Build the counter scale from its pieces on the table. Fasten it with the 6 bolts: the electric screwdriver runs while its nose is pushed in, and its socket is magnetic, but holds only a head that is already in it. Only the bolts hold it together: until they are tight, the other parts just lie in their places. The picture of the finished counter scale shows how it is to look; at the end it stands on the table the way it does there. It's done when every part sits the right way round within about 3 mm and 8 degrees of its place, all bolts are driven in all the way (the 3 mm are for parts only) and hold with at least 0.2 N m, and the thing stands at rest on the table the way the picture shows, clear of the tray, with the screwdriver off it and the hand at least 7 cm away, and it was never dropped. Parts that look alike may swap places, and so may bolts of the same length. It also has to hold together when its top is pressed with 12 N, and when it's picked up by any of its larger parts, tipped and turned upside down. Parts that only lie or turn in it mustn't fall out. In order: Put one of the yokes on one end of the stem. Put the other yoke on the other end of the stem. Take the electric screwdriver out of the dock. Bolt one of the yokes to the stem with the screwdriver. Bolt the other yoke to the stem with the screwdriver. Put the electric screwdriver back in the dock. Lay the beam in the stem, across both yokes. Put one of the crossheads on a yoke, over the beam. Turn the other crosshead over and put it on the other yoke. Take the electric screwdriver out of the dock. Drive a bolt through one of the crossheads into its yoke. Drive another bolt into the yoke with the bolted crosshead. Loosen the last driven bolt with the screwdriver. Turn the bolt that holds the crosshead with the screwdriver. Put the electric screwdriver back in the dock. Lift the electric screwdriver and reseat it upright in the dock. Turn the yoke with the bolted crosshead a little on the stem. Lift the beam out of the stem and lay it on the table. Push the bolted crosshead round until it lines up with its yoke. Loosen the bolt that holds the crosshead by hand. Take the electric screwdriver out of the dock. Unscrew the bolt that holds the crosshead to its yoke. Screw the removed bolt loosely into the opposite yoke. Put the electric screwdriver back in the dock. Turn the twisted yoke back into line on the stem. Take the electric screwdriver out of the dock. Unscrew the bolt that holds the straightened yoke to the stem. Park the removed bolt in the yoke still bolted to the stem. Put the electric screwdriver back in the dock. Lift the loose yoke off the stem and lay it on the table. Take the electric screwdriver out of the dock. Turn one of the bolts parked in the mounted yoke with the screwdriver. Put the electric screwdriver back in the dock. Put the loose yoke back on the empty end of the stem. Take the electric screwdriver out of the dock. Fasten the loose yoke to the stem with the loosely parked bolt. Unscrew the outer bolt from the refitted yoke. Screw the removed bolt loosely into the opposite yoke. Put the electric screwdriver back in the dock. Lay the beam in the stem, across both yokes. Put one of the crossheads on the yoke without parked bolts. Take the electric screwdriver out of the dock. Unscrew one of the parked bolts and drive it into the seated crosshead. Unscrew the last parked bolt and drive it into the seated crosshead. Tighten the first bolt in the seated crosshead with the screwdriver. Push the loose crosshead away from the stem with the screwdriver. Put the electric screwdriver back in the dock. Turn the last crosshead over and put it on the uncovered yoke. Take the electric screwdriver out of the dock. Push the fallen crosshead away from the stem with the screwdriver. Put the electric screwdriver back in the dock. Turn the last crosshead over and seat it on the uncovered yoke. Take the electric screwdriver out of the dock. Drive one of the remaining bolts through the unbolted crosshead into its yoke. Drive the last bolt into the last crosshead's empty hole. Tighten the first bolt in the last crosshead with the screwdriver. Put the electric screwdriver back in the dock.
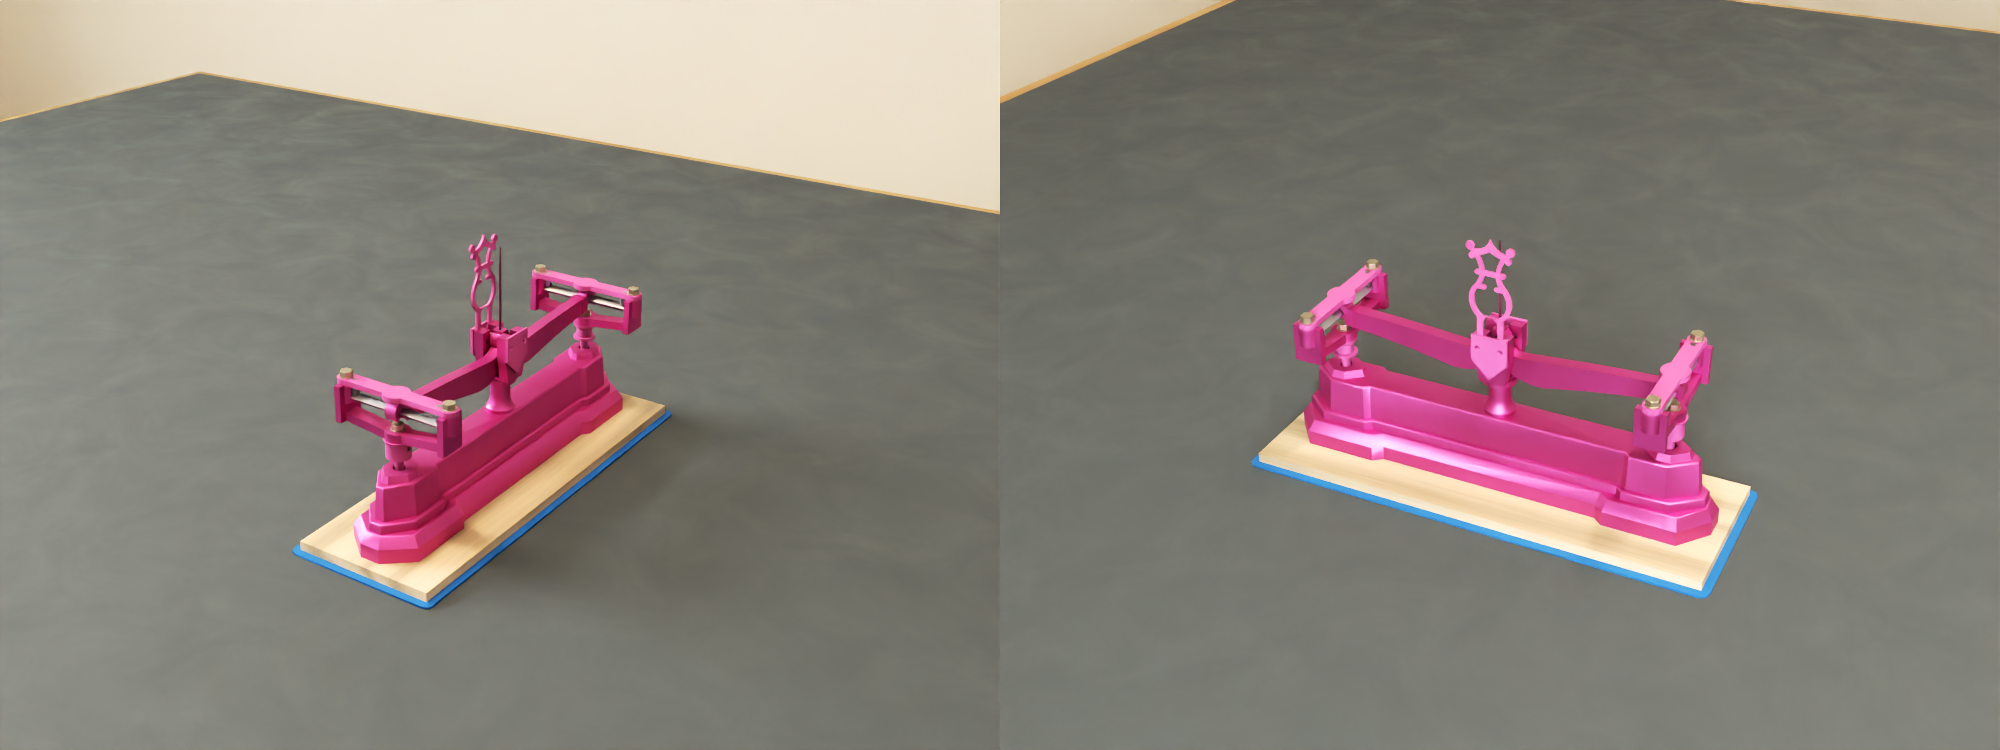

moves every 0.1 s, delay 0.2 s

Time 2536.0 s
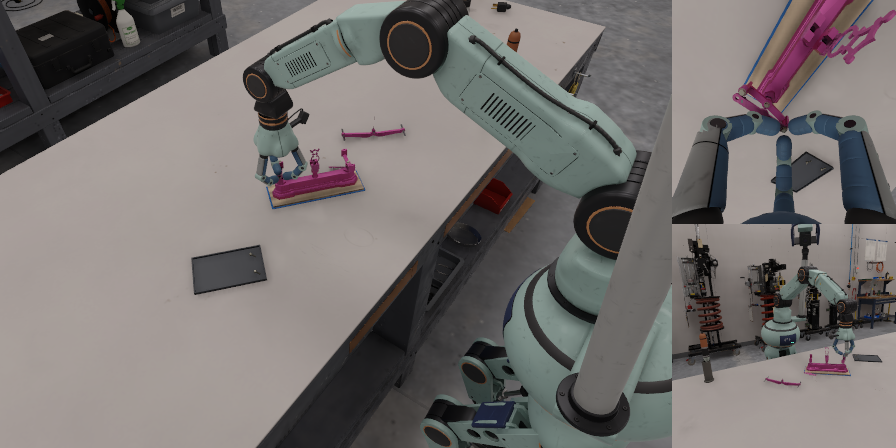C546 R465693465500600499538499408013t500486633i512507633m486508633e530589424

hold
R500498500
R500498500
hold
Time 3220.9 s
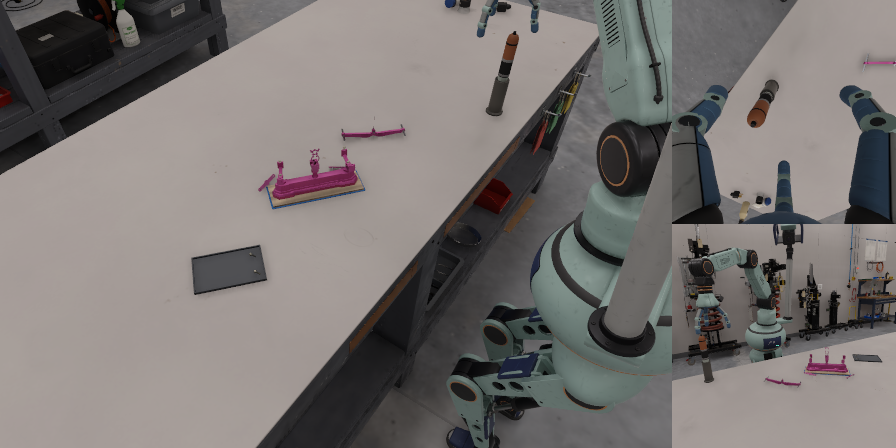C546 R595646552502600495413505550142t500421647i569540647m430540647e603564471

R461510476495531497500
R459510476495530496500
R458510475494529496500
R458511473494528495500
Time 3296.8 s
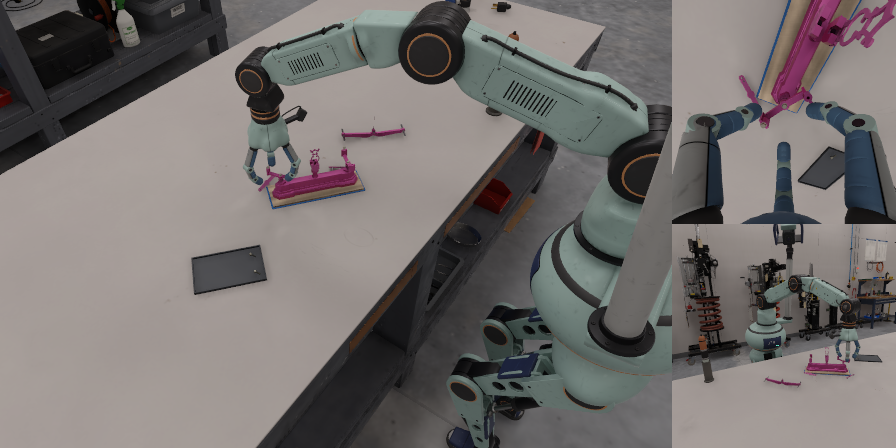C546 R461692469500600500517500401058t500463646i532518647m468518647e538601440

R500484500
R500481500
R500482500
R500486500
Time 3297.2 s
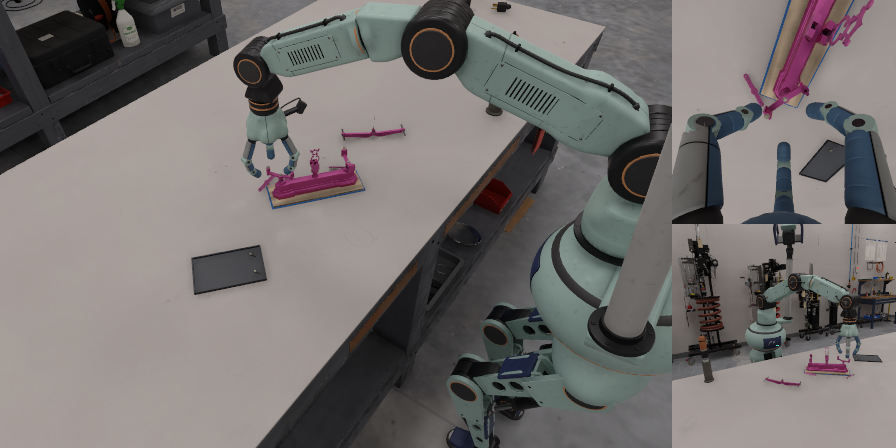C546 R461686469500600500517500401058t500463646i532518647m468518647e539597440

R500493500
R500497500
hold
R500500500
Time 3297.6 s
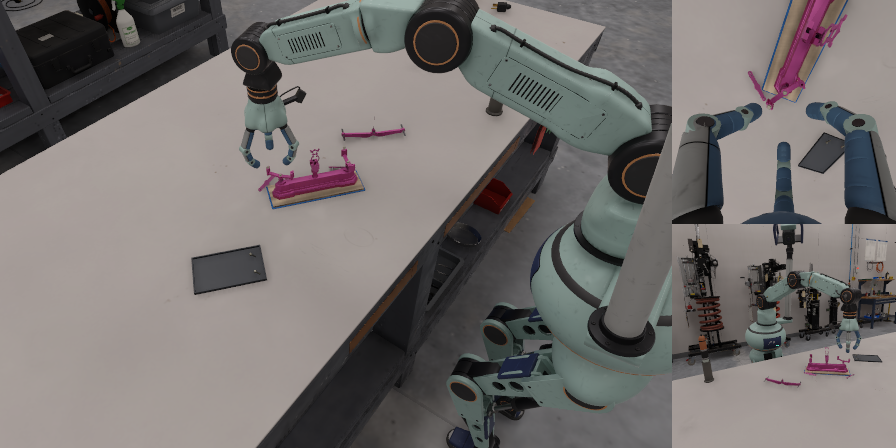C546 R461681469500600500517500401058t500463646i532518647m468518647e540596440

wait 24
Ri499500500m501500500
R503497502499501500500
R507493505499502500500
R515487510499504499500
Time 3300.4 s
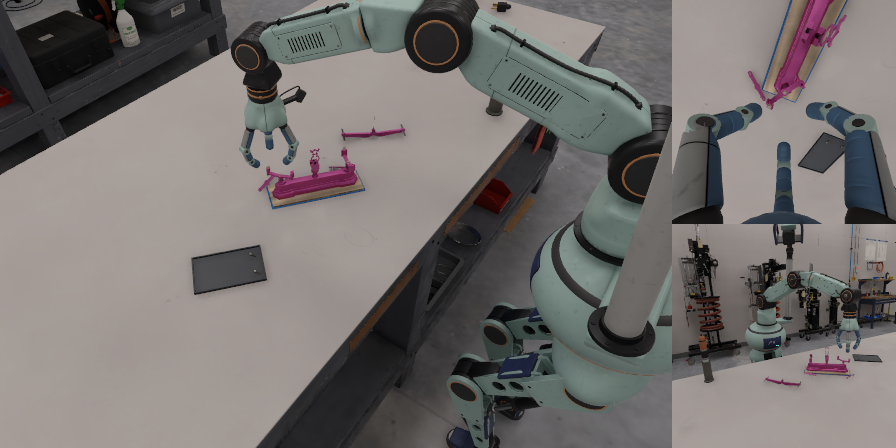C546 R461680469500600500516500401058t500463646i532518647m468518647e540595440

R523483514498506498500
R531480519498507498500
R536480523498508497500
R540481525498509497500
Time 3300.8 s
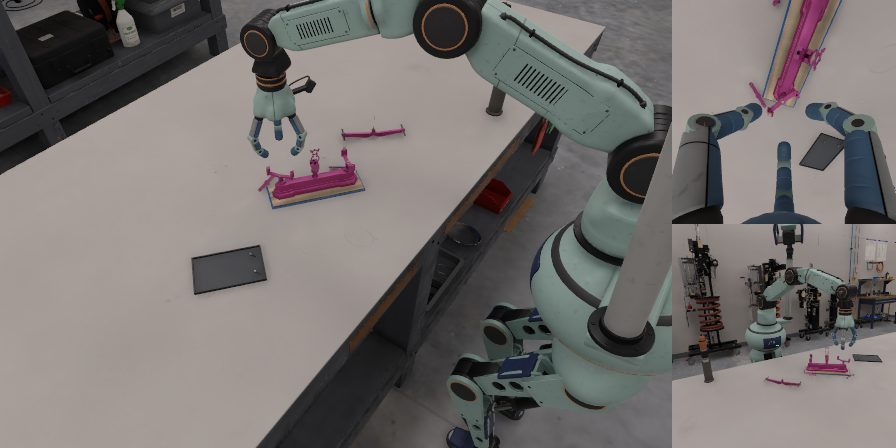C546 R469674474502600498509498400057t500463646i531518647m468518647e546586443

R541483524498509497500
R542483524499509497500
R541484525499510497500
R541485525499510497500
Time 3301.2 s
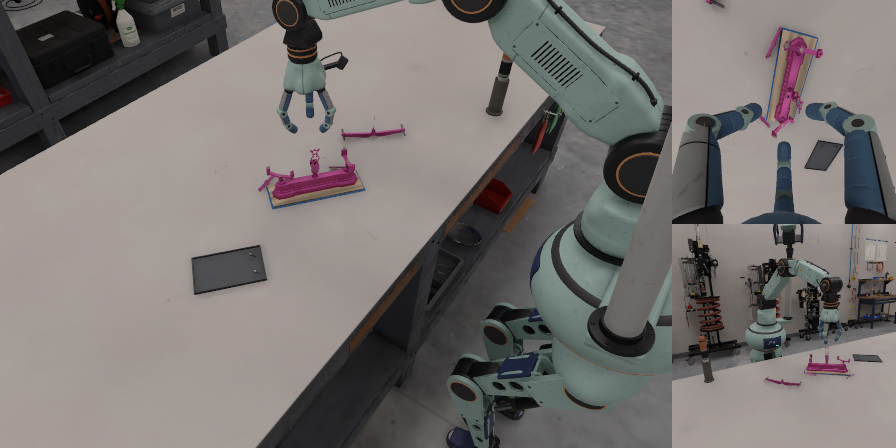C546 R486666485505600495496495400057t500463646i531518647m468518647e556575447

R541486526499510497500
R541487525499510498500
R542487525500510498500
R542487526500510498500
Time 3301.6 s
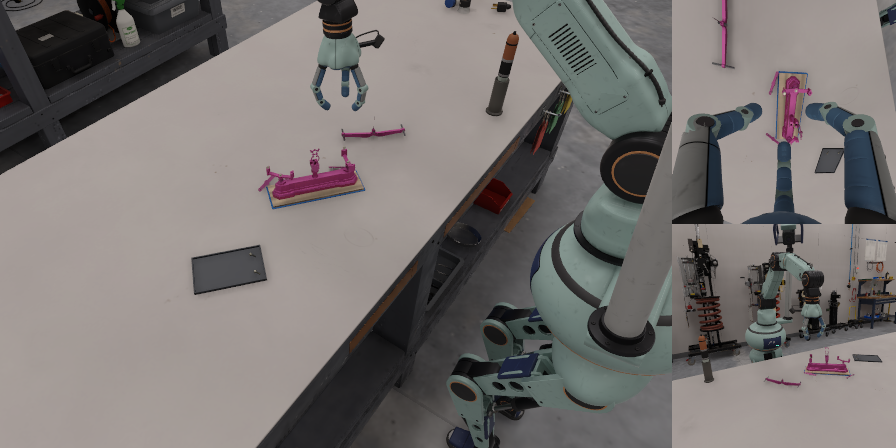C546 R505660497507599492480494402057t500463646i531518647m468518647e566567451

R542487527500511498500
R542489526501511499500
R542489525501511499500
R543490524501511499500
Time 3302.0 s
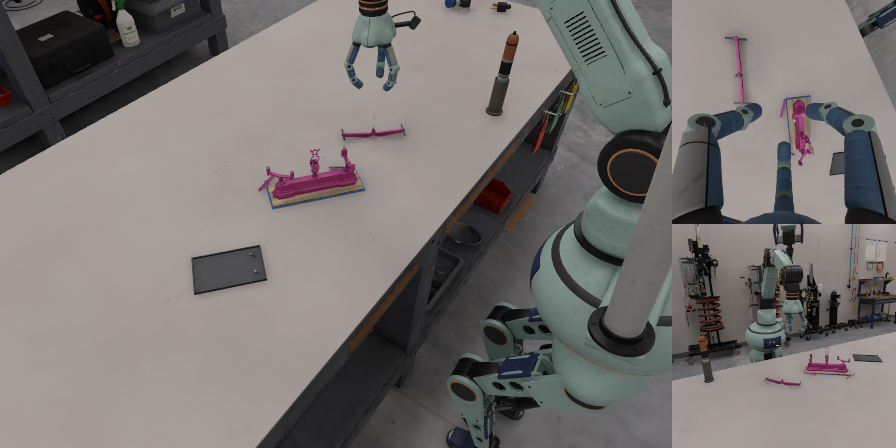C546 R523654508507599491464494407057t500463646i531518647m468518647e576562454

R544491526501511499500
R543492526501511499500
R541492525502511499500
R541492526502512499500
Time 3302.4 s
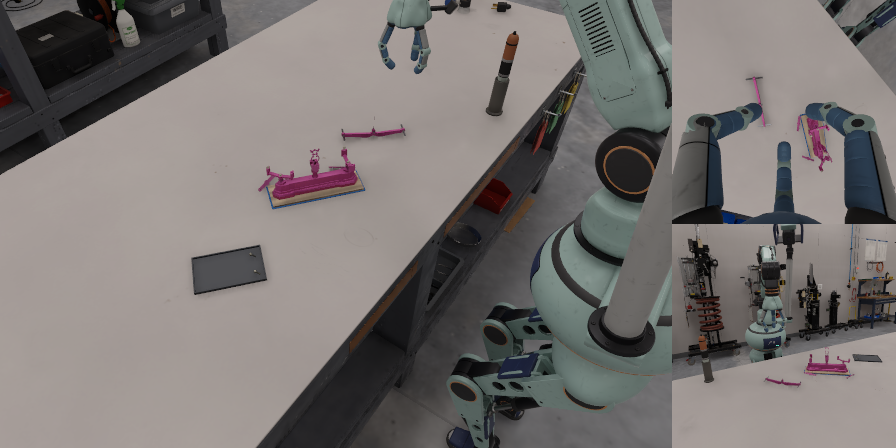C546 R542650520506599491449496414057t500463646i531518647m468518647e584559456

R541493527502512500500
R542493528502512500500
R543493527502511500500
R543493526503511500500
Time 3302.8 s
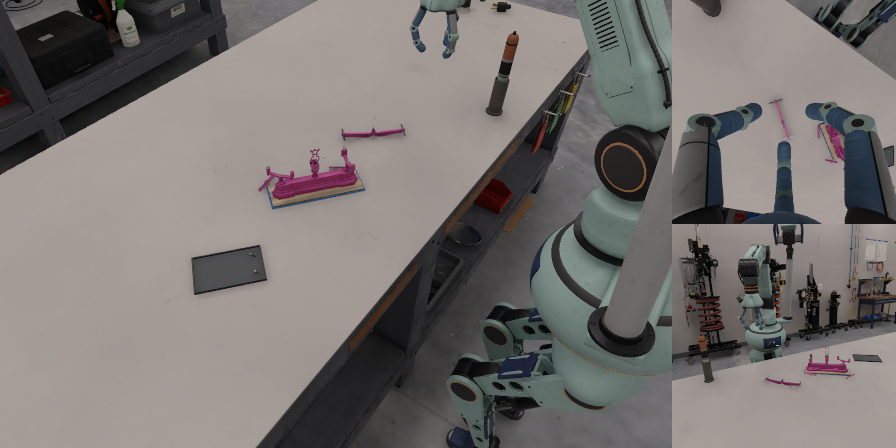C546 R561646532504600493434498425057t500463646i531518647m468518647e592558460

R544494526503511500500
R544496525503511500500
R543497525503511500500
R543499524503511500500
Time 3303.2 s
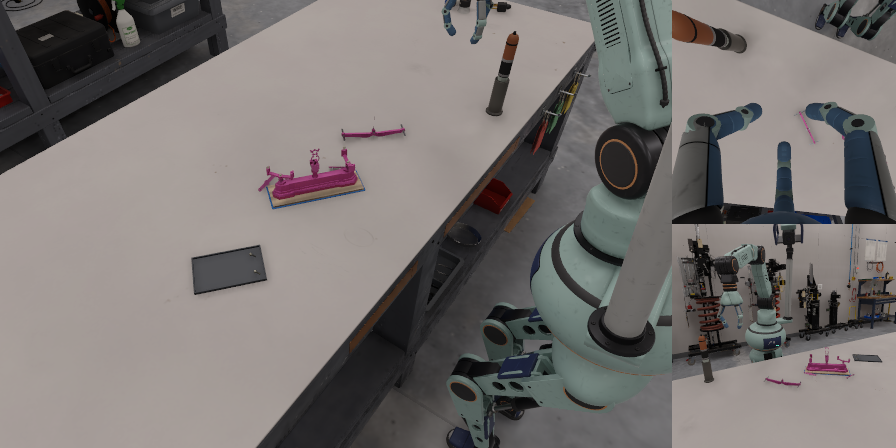C546 R580644544503600496422499437057t500463646i531518647m468518647e599559465

R544500525503511500500
R539502524502510501500
R534504521501509501500
R524505515501507500500
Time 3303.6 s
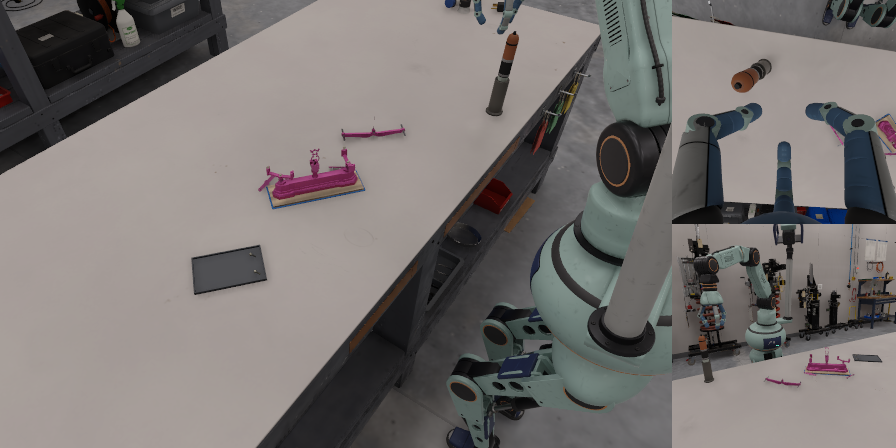C546 R596643553502600499414501450057t500463646i531518647m468518647e605561469

R516504510501505500500
R508502505
R503501501500501500500
hold
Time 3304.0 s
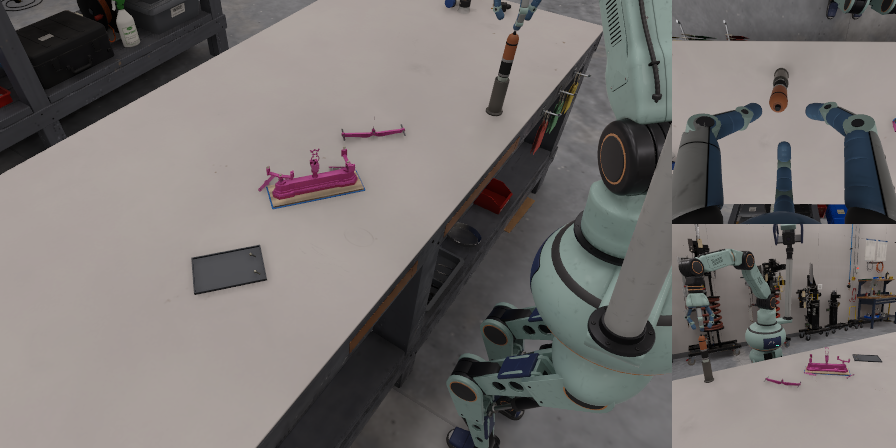C546 R608645561500600500408500460057t500463646i531518647m468518647e610566475

hold
hold
hold
hold
hold
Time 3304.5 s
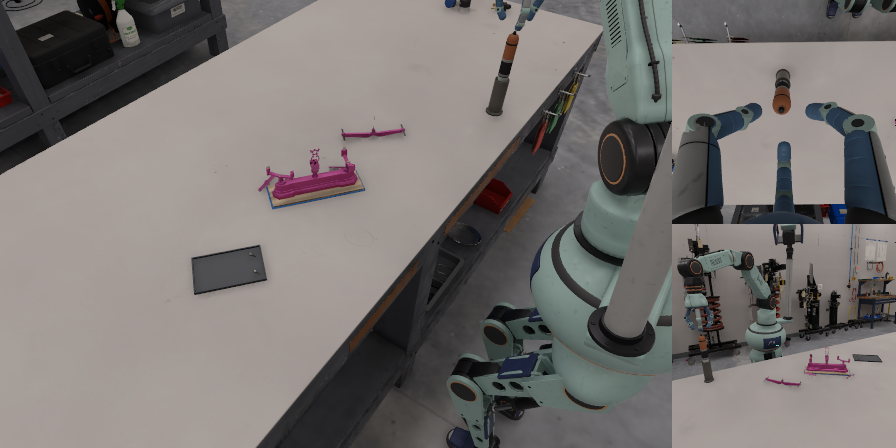C546 R608645561500600500408500460057t500463646i531518647m468518647e610566475

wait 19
R500501500i500499500
R499504500t500503500i495497499m505497499
R498508500t500508498i489493496m511493496
R498516500t500515496i481489493m519489493
R498525499t500514496i483490494m517490494
R498531500t500495502i508505503m492505503
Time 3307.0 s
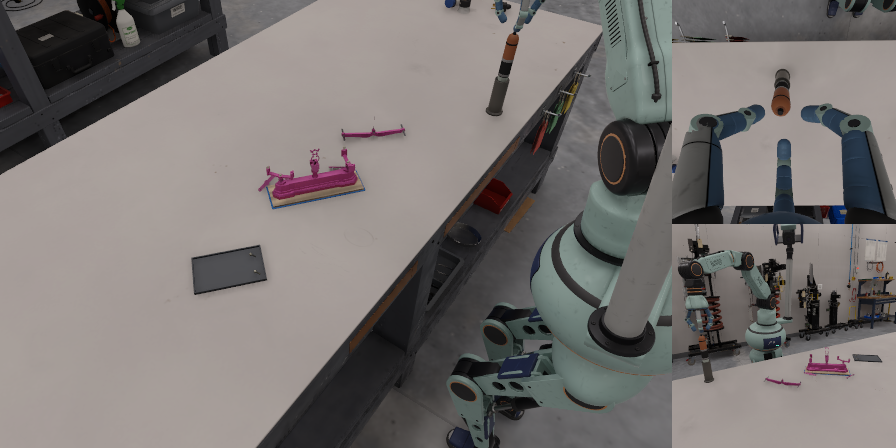C546 R608649561500600500408500460034t500472644i521512643m479512643e610567476

R499533501
R500534500t500489504
R500531500t500496501i506503502
R500526500t500499500m498501501
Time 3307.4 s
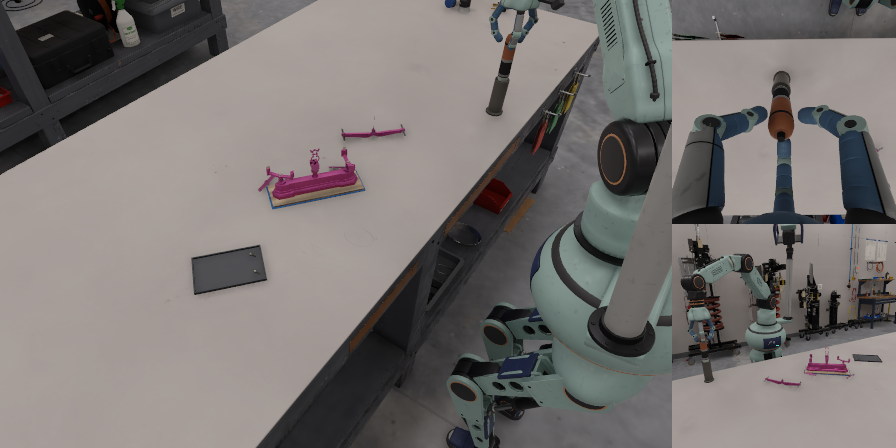C546 R607663561500600499408500460047t500467646i527515646m473516646e609571479

R501522499
R501517499
R500511499
R499505499
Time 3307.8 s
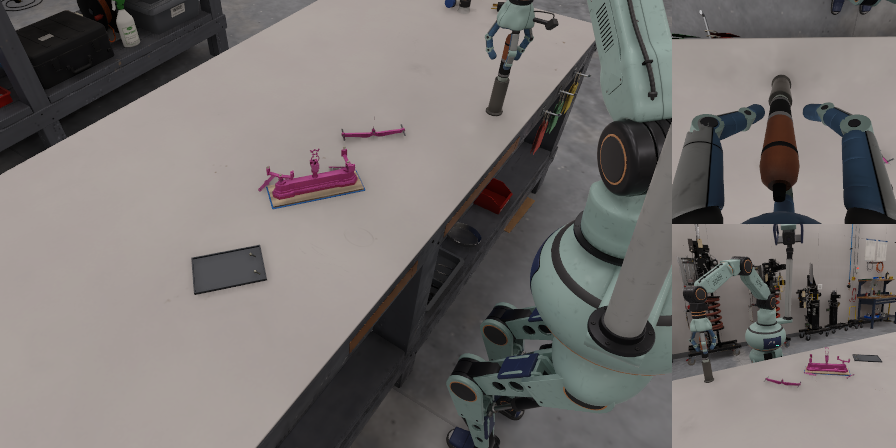C546 R608673561500600500408500460051t500466646i529516647m471517647e609574482

hold
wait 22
R500501500
R500502500
R500503500
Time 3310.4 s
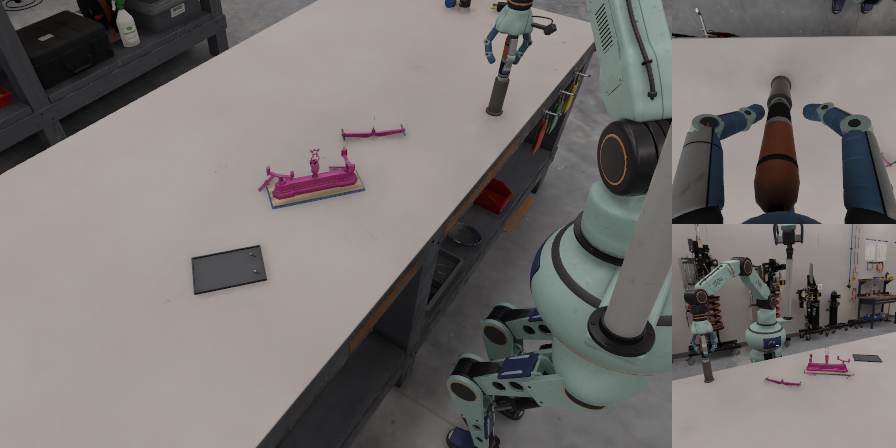C546 R607675560500600500408500460051t500466646i529516647m471517647e609575482

R500504501
R499504500
R499505500
R500505500
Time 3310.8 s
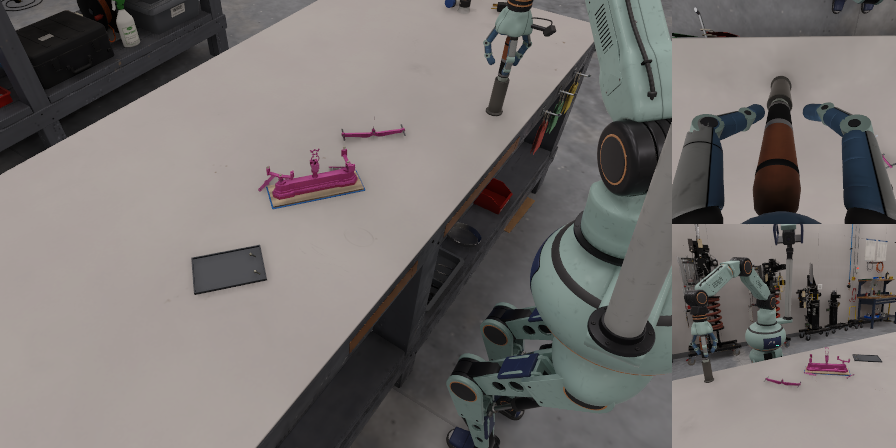C546 R607676561500600500408500460051t500466646i529516647m471517647e609575482

R501505500
R501505499t500502500i499500500m501499500
Rt500508498i489494497m511494497
R500505500t500518494i476486490m523486490
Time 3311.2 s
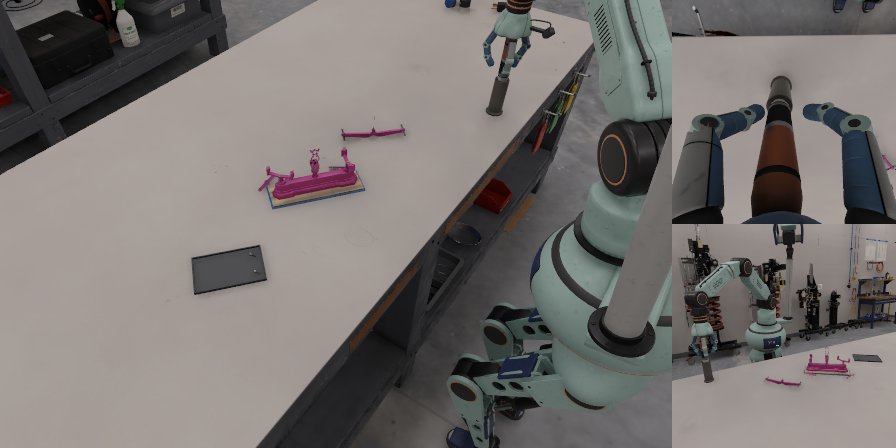C546 R607677561500600500408500460051t500467646i529516647m471517647e609575483

Rt500527488i467481480m533481480
Rt500519492i481489489m519489489
Rt500511496i493495497m506496498
Rt500513495i491494495m508495496
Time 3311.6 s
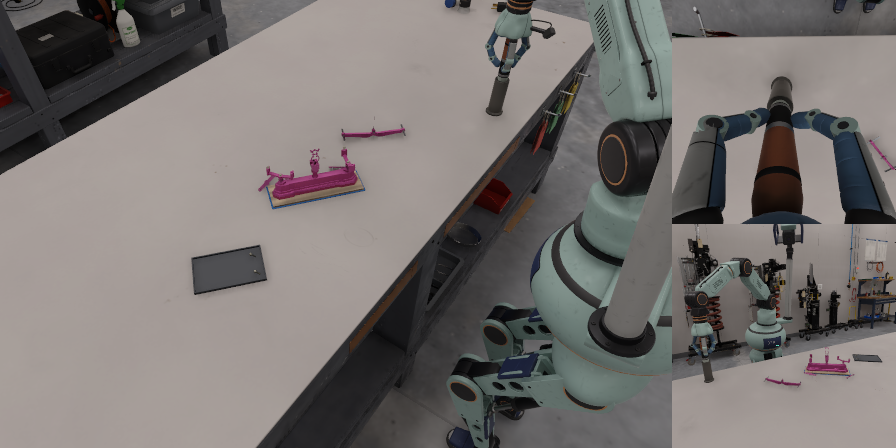C546 R608677561500600500408500460023t500474645i514509642m486508641e609576483

Rt500522489i480488486m518488487
Rt500525487i477486483m522486484
Rt500526486i476485482m522486483
Rt500526486m522486483
hold
Ri477484482
Rm522485483
hold
R499503499
R499500499
R499496500
R499489500
R499479500
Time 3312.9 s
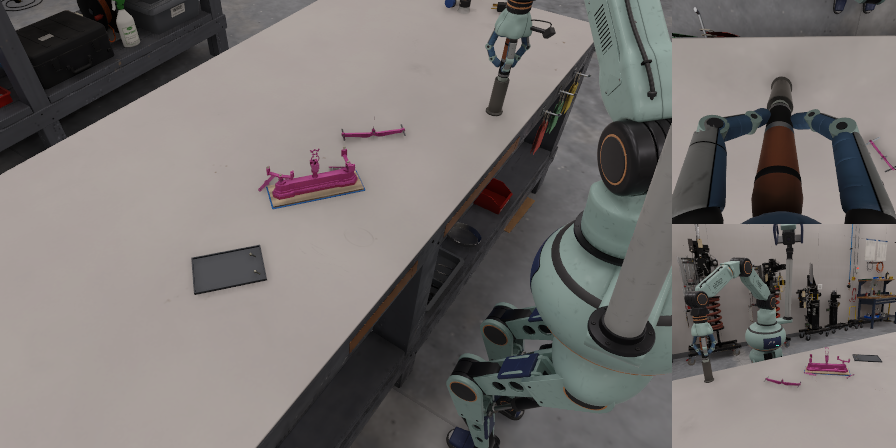C546 R608677561501600500408500460022t500475645i514509642m487508642e609575482

R500472500t500526486
R501467500i477483482
R501465500
R500465500
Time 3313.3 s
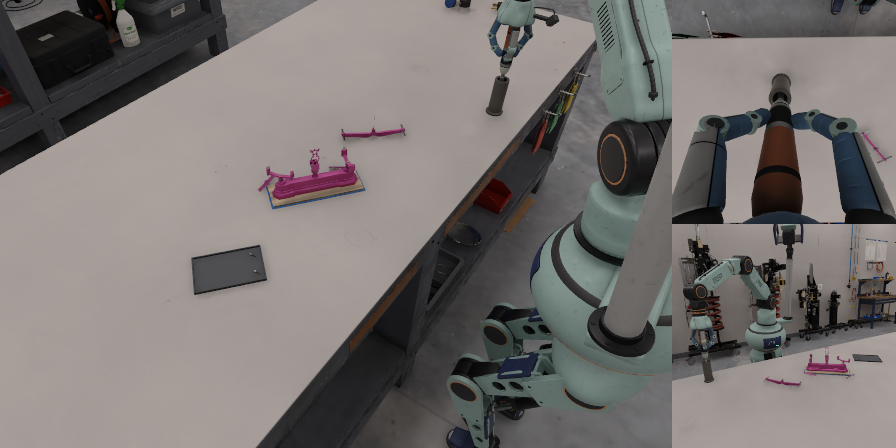C546 R607665561500600500408500460022t500475645i514509642m487508642e609571479

R500465501
R501468501
R501473501
R500481500i478483482
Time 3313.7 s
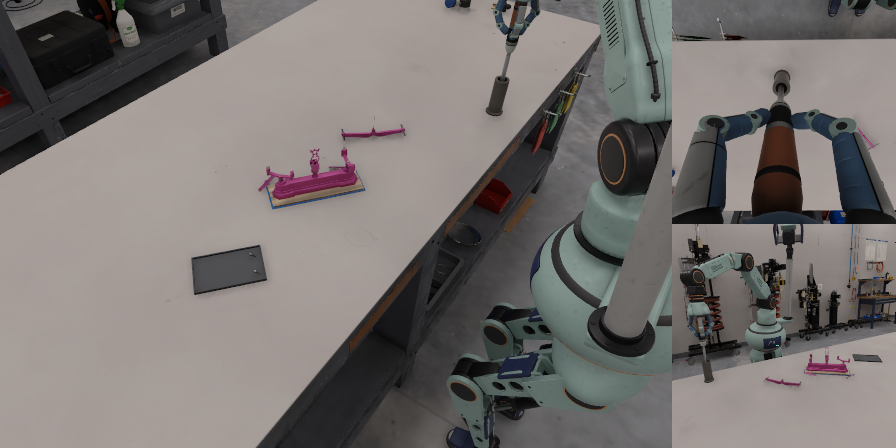C546 R608651561500600500408500460022t500475645i514509642m487508642e610567476

R500488500
R500494501m521484484
R500498501500499500500
hold
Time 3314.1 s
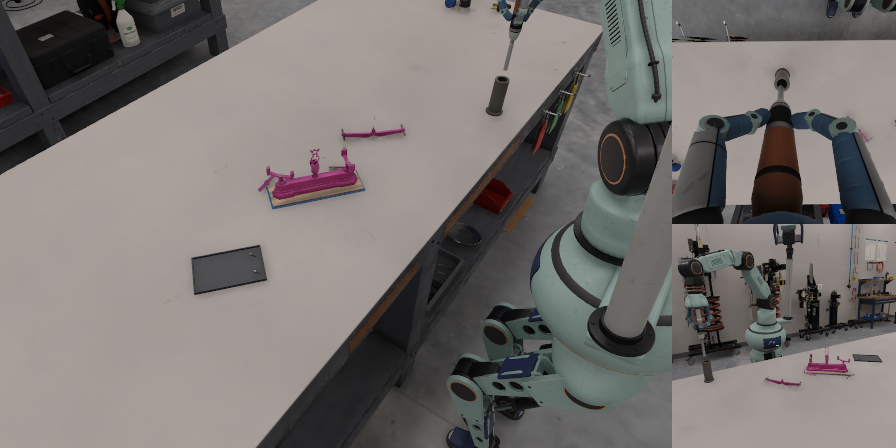C546 R608645561500600500408500460022t500475645i514509642m487508642e610566475

Ri478482482
hold
Rm521484483
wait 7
Rm521484484
hold
hold
Rt500527485
hold
hold
Rm520484484
hold
Ri479482482
hold
hold
hold
hold
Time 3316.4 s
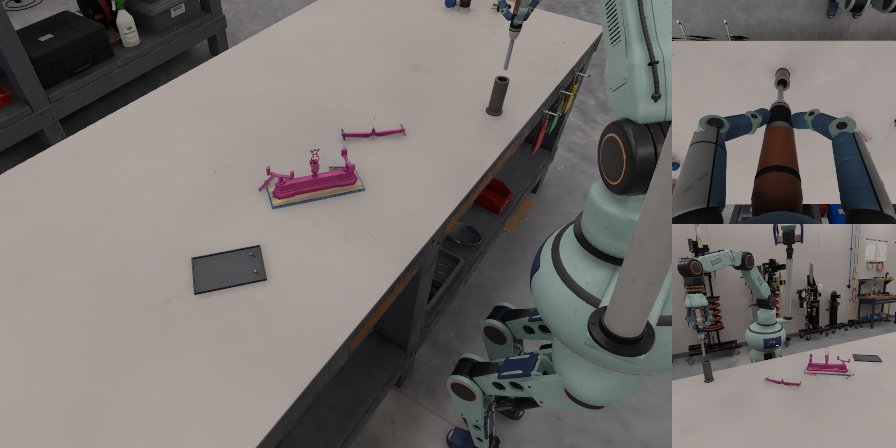C546 R608645561500600500409500459022t500475645i514508642m487508642e610567476

hold
R500499499500501500500
R499498499500504500500t500528485
R497496498500508500500
R494495497501514500500
R491494496501521499500
R487492494500527499500
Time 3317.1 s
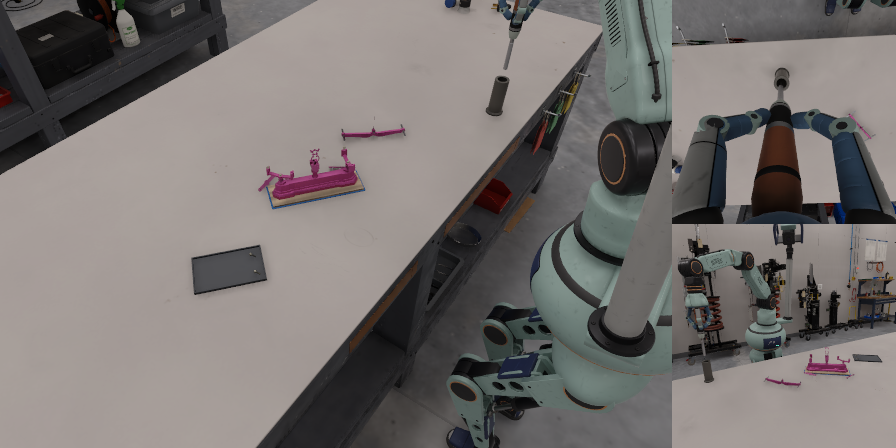C546 R607644561500600500405500468022t500475645i514508642m487508642e609565474

R482491492500531499500t500528484
R476492489500533499500
R470493485500533499500i479481482
R465494482499531500500
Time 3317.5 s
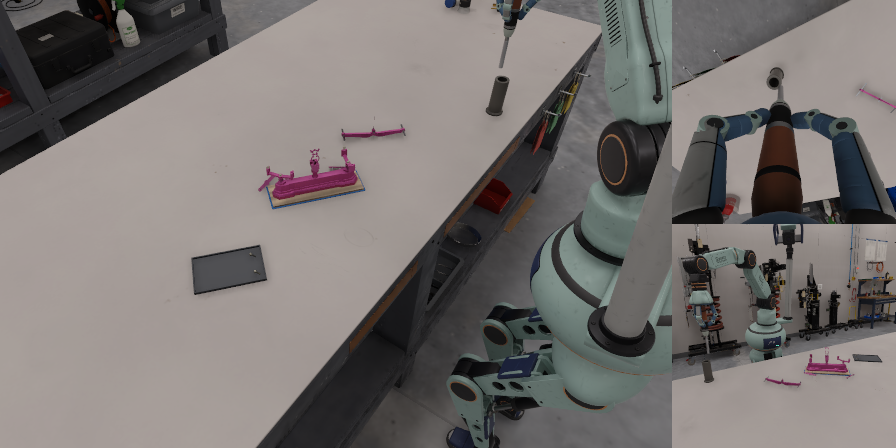C546 R600641558502600500401502510022t500475645i514508642m487508642e606563471

R461496480499530500500
R458497478499528499500m519484485
R456498475499526499500
R454499474499524499500
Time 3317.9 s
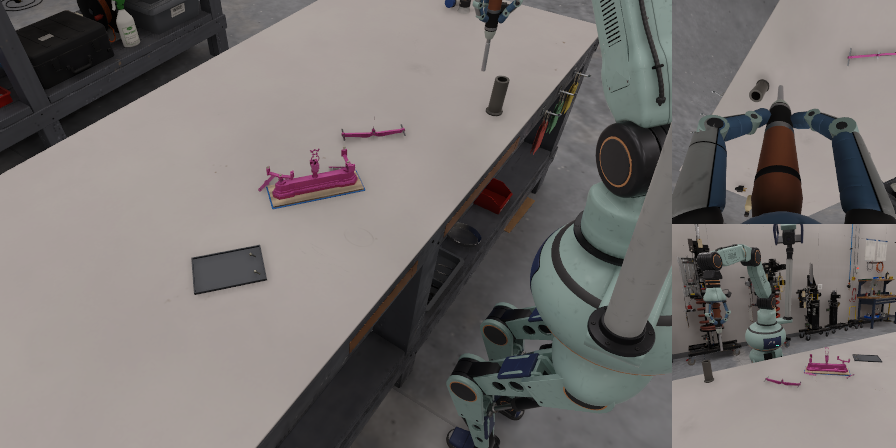C546 R584639549503600499416503554022t500475645i514508642m487508642e599560466

R453500474499522499500
R454502473499520499500
R456502473499519500500
R456502473500518500500
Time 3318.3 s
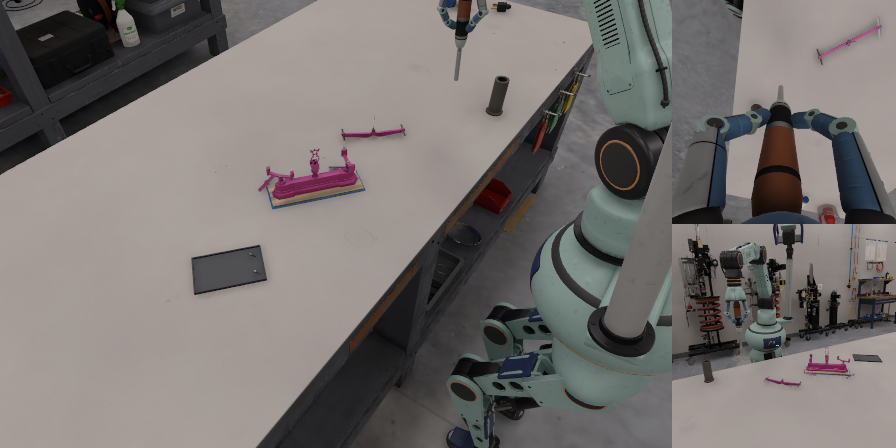C546 R564640538505600496440506580022t500475645i514508642m487508642e591558460

R455502473500517499500
R454502474500516499500
R454503474500516500500m519483485
R455504474500516500500
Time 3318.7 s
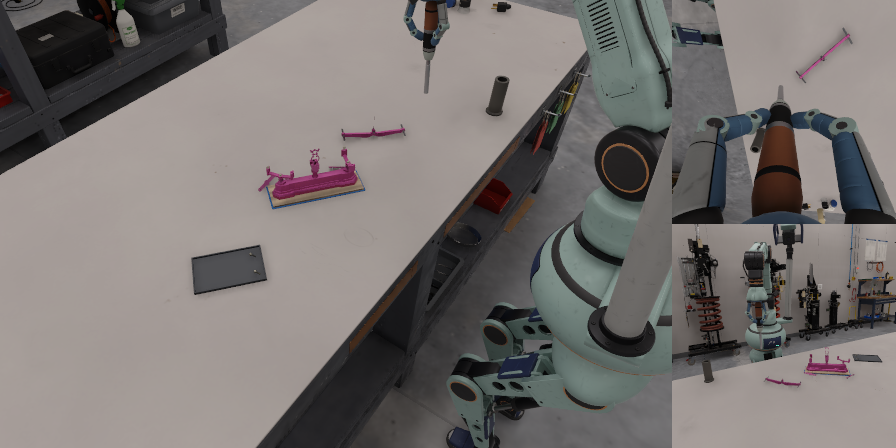C546 R544641525505600495464506593022t500475645i514508642m487508642e584558455

R456505474500516500500
R456506473500517500500
R456505473501517500500
R456505474501517500500
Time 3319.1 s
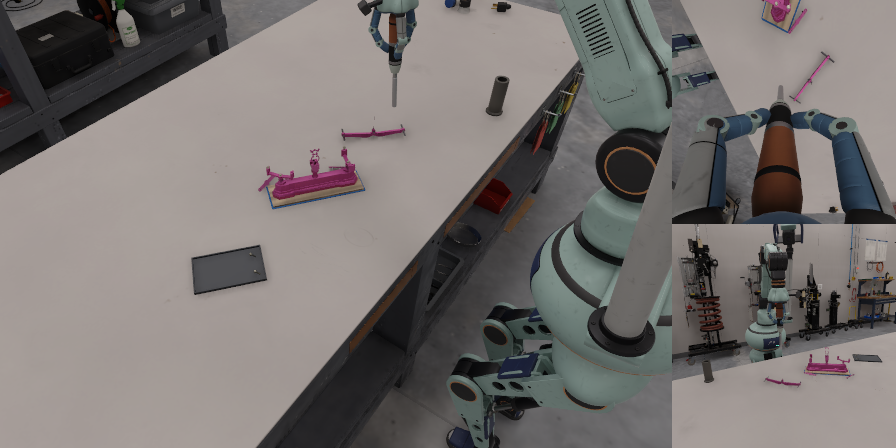C546 R525643514505600495488506599022t500475645i514508642m486508642e576561453

R455506474501518501500t500529484
R456507472501520501500
R458507469502522500500
R459507468502523501500m518484485
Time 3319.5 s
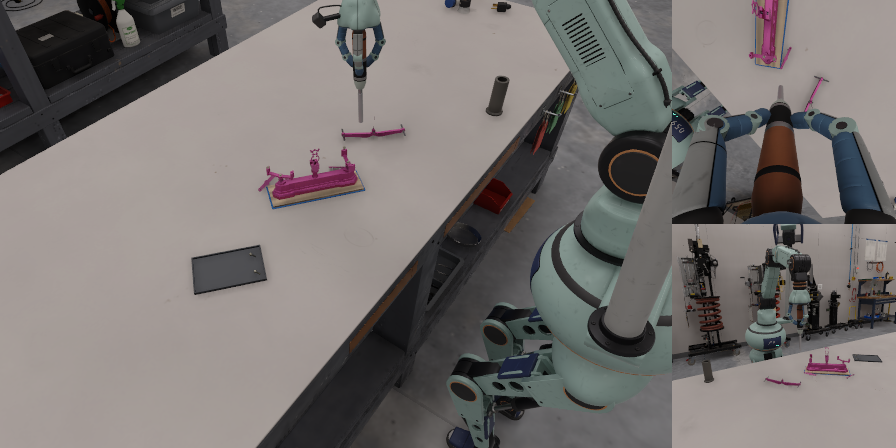C546 R505646502504600495515504599022t500475645i514508642m486508642e567566449

R459508470502524501500
R460508471501527501500
R462509471501530501500
R467510474502531501500
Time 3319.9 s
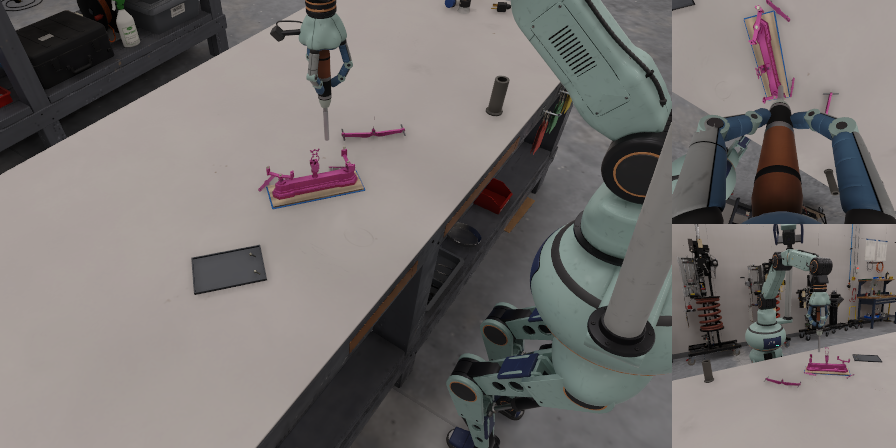C546 R487650488503600497550501587022t500475645i514508642m486508642e557572445

R471511478502532501500t500529483i480481482
R476511482501533501500
R480510484501533501500
R486508488501530500500m518483485
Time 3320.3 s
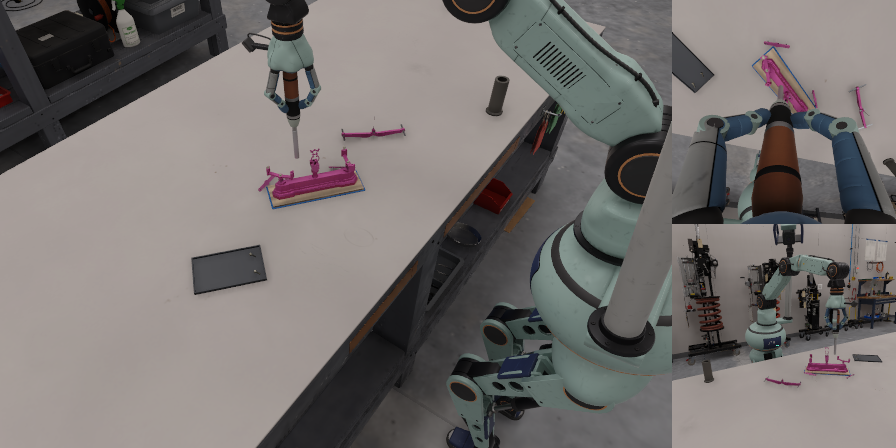C546 R473655477502600499584499554022t500475645i514508642m486508642e549580441

R491507491501525500500
R494505495501518500500
R496503497501512500500
R498501498500506500500
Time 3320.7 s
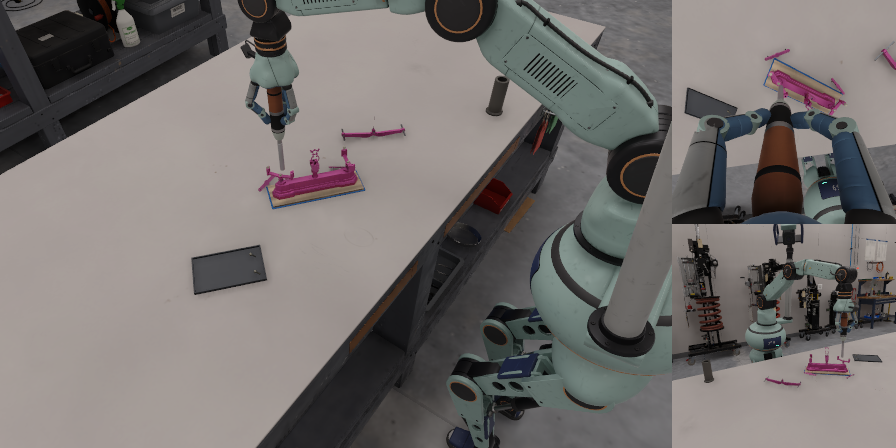C546 R467659472502600500599498515022t500475645i514508642m486508642e545584439

R500500499
hold
hold
hold
